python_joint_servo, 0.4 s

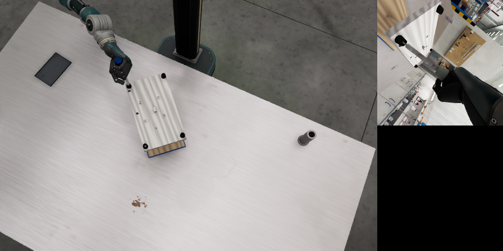R joints 54 42 -61 120 33 -28 -58, 569 47 307, 96 26 -10, -27 95 -13, 0, tips 35 64 102, 20 38 67, 6 37 67, -9 33 62, -22 32 59. Torso joints 693. Base. Camera 885 477 1310, -28 -13 -95, -44 90 1
arm.servo_j([0.935, 0.742, -1.073, 2.102, 0.577, -0.496, -1.020])
arm.gripper.move(0.000)
arm.move_thumb(0.035, 0.064, 0.102)
arm.move_index(0.020, 0.038, 0.067)
arm.move_middle(0.006, 0.037, 0.067)
arm.move_ring(-0.009, 0.033, 0.062)
arm.move_little(-0.022, 0.032, 0.059)
torso.move(0.693)
base.move(0.000, 0.000, 0.000)

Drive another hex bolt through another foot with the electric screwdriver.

arm.servo_j([0.944, 0.752, -1.079, 2.096, 0.594, -0.486, -1.025])
arm.move_thumb(0.035, 0.065, 0.101)
arm.move_index(0.021, 0.044, 0.057)
arm.move_middle(0.005, 0.045, 0.060)
arm.move_ring(-0.011, 0.043, 0.058)
arm.move_little(-0.022, 0.040, 0.049)
